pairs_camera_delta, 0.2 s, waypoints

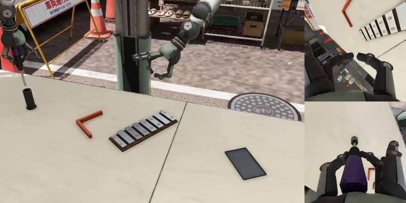R -593 -184 1263, -9 74 66, 76 -38 53, 20, tips 0 -21 144, 23 87 142, 0 17 145, -23 78 145. L 1 -107 1157, -64 76 12, 76 60 26, 6, tips 0 13 129, 23 -103 129, 0 -11 130, -23 -100 132. Base. Camera 808, 1 -83 -56

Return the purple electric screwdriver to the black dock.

R: position x=+0 y=+4 z=+3 rotation rx=-0.2 ry=+0.0 rz=+0.0 grip=-15 thumb thumb_x=+0 thumb_y=+23 thumb_z=-10 index index_x=+0 index_y=+2 index_z=-2 middle middle_x=+0 middle_y=-34 middle_z=-19 | L: position x=+0 y=+0 z=+0 grip=+1 thumb thumb_x=+0 thumb_y=+0 thumb_z=+0 index index_x=+0 index_y=+1 index_z=+0 middle middle_x=+0 middle_y=+0 middle_z=+0 ring ring_x=+0 ring_y=-4 ring_z=-3 | base forward=+0 left=+0 turn_left=+0.0
